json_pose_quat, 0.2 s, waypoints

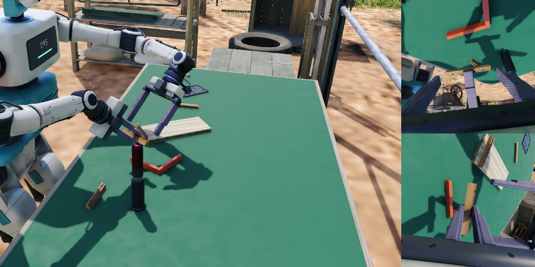R 457 -54 894, 41 58 -70, 40 58 71, 18. L 480 -22 926, -41 -58 -71, 82 -58 0, 128. Base. Camera 804 -1293 1598, -9 88 -47, 99 13 6
{"right": {"position": [0.457, -0.054, 0.894], "rotation": [0.117, 0.278, 0.880, 0.367], "gripper": 0.018}, "left": {"position": [0.480, -0.022, 0.926], "rotation": [0.177, 0.820, 0.425, -0.340], "gripper": 0.128}, "base": [0.000, 0.000, 0.000]}

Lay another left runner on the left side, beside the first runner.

{"right": {"position": [0.457, -0.055, 0.894], "rotation": [0.116, 0.280, 0.881, 0.363], "gripper": 0.011}, "left": {"position": [0.475, -0.028, 0.918], "rotation": [0.178, 0.821, 0.424, -0.338]}}
